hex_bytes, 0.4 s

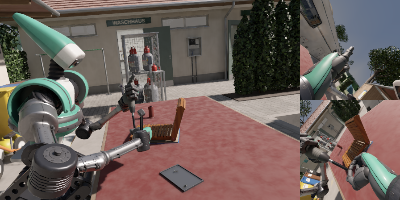R -106 346 903, -66 15 74, 75 23 62, 0, tips 18 41 106, 19 53 108, 7 45 62, -10 43 56, -22 42 51. L -135 141 927, -32 -43 -84, -93 32 19, 0, tips 65 -96 79, 22 -40 74, 5 -41 76, -11 -35 72, -28 -43 75. Base. Camera 481, -2 22 97, 100 9 0

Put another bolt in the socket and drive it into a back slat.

7FB80180476D80A7E6FFF800800800800800800800800800800800800800800800800800800800800800FF6800800800800800800800800800800800800800800800800800800
